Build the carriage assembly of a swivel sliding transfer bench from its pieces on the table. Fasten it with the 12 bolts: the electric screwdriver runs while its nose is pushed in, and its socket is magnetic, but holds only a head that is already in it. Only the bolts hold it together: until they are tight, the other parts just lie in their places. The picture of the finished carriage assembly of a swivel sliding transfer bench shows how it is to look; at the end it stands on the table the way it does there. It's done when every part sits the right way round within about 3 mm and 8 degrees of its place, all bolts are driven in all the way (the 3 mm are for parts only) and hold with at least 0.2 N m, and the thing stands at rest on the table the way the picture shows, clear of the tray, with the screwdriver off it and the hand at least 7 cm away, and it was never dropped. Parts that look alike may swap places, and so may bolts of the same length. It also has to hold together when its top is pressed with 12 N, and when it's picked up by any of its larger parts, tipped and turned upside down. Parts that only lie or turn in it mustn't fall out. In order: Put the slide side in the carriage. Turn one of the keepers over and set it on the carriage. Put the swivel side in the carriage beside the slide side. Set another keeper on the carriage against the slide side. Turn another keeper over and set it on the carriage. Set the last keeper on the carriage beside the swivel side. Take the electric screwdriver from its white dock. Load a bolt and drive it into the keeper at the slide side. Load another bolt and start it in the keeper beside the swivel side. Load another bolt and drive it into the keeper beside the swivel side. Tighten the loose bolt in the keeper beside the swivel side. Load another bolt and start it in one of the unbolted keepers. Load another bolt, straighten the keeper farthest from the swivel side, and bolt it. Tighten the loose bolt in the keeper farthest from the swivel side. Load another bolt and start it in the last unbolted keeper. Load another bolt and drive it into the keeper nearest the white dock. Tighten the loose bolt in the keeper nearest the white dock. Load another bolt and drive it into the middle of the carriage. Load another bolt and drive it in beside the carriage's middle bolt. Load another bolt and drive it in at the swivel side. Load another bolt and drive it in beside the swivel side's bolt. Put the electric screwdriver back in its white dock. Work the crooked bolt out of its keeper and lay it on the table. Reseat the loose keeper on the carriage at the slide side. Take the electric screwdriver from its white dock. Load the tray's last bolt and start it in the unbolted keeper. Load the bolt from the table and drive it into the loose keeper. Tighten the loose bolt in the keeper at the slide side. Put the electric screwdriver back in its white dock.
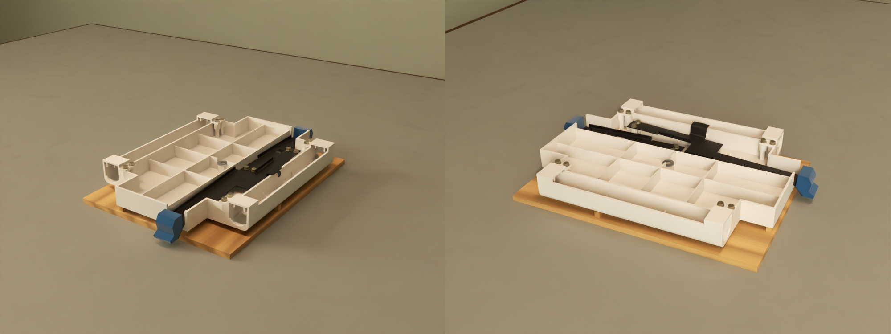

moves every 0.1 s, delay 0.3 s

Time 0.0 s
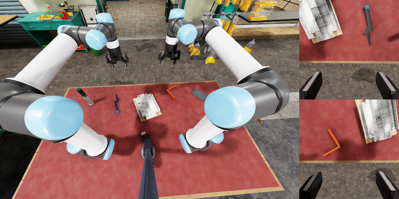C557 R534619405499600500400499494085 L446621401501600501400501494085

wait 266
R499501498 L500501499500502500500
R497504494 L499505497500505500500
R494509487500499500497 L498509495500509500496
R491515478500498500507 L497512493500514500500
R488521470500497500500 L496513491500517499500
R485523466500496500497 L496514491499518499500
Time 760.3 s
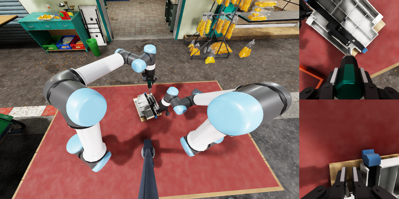C557 R521709350472595489411470465009 L501660397500600497411501545033

hold
hold
hold
hold
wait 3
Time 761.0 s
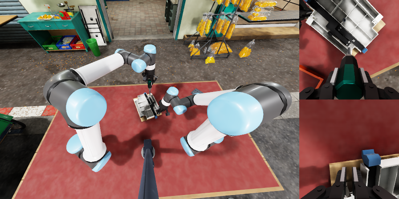C557 R521709350472595489411470465009 L501660397500600497411501545033

hold
hold
hold
hold
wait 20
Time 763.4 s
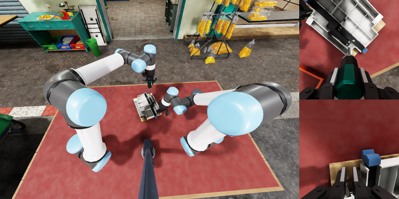C557 R521709350472595489411470465009 L501660397500600497411501545033

hold
hold
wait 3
L500497500
L500490500
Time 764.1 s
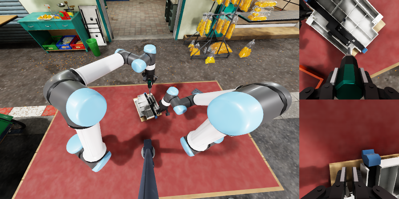C557 R521709350472595489411470465009 L501660397500600497411501545033

L500479500
L499470500
R500503500 L499476500
R500501500 L500488500
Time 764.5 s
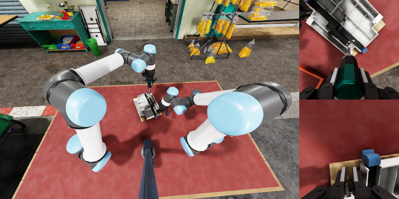C557 R521709350472595489411470465009 L501657397500600497411501545033

R501496500
R501489499
R501478499
R502467499500499500500
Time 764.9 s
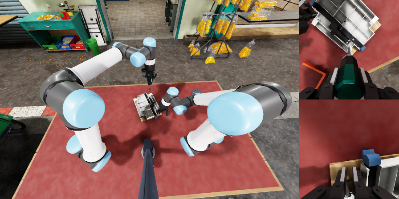C557 R521709350472595489411469465009 L500649397500600497411501545033

R507461503501496500500
R515463509502492500500
R523474515502488500500 L507492498
R529489519503484500500 L517482494
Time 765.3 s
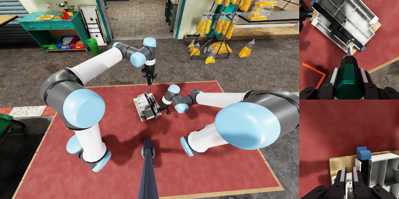C557 R523696350471595489412469463009 L500649397500600497411501545033

R534499520504482500500 L530481489
R535501520504482500500 L541488485
R535502520504482499500 L547492484
R535503521504482499500 L547491485
